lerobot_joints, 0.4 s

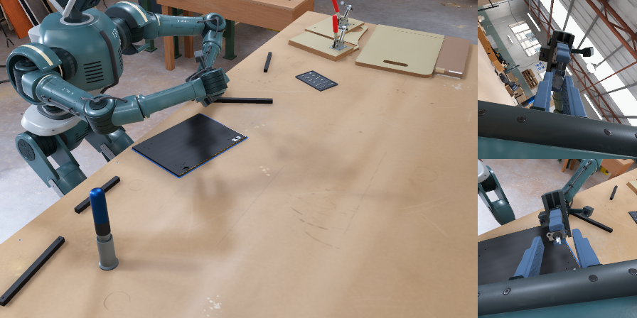R joints 87 13 -72 59 -42 93 -106, 462 53 224, -56 66 -50, 50 75 43, 44. L joints 79 55 -114 123 90 58 -147, 443 79 203, 55 -66 50, -67 1 75, 17. Torso joints 256. Base. Camera 1249 -1188 991, -39 72 -58, 87 48 2
{"right_j1.pos": 87.2, "right_j2.pos": 12.6, "right_j3.pos": -71.9, "right_j4.pos": 59.3, "right_j5.pos": -42.0, "right_j6.pos": 92.6, "right_j7.pos": -105.7, "right_grip.pos": 40, "left_j1.pos": 78.7, "left_j2.pos": 55.4, "left_j3.pos": -113.9, "left_j4.pos": 122.9, "left_j5.pos": 89.7, "left_j6.pos": 58.3, "left_j7.pos": -146.6, "left_grip.pos": 15, "t1.pos": 255.6, "forward.pos": 0.0, "left.pos": 0.0, "turn_left.pos": 0.0}

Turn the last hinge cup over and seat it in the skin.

{"right_j1.pos": 86.3, "right_j2.pos": 12.6, "right_j3.pos": -72.1, "right_j4.pos": 61.8, "right_j5.pos": -42.6, "right_j6.pos": 90.5, "right_j7.pos": -104.9, "right_grip.pos": 40, "left_j1.pos": 78.7, "left_j2.pos": 55.4, "left_j3.pos": -113.9, "left_j4.pos": 122.9, "left_j5.pos": 89.7, "left_j6.pos": 58.3, "left_j7.pos": -146.6, "left_grip.pos": 0, "t1.pos": 255.6, "forward.pos": -0.1, "left.pos": 0.1, "turn_left.pos": 0.0}
